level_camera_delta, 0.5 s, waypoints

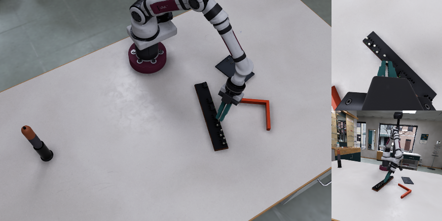R 201 1136 640, -24 92 -29, -79 -1 62, 6. Camera 1184, -1 86 51, 100 1 0

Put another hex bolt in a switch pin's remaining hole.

R500503500500500500499
